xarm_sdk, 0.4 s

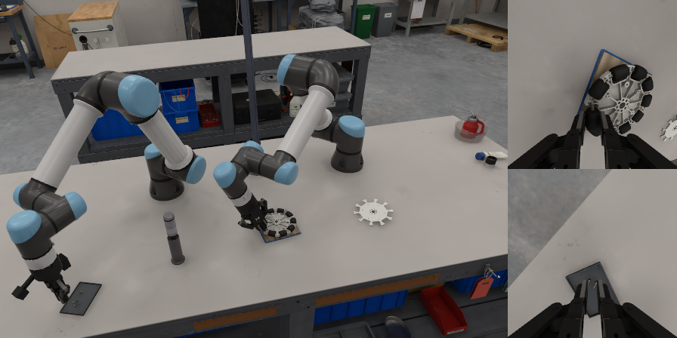R 607 -718 76, 0 0 -100, -71 -70 -1, 13. L 420 -77 52, -5 41 -91, -45 80 39, 20. Camera 1388 -263 958, -82 14 -56, 20 98 -4
right.set_servo_cartesian([607.1, -717.6, 75.6, -179.7, 0.0, -45.2])
right.set_gripper_position(133)
left.set_servo_cartesian([419.9, -76.6, 51.8, 157.0, 8.3, -154.3])
left.set_gripper_position(201)

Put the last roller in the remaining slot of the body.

right.set_servo_cartesian([607.2, -717.6, 75.6, -179.7, 0.0, -45.2])
left.set_servo_cartesian([418.9, -76.0, 41.4, 157.0, 8.4, -154.3])
left.set_gripper_position(0)
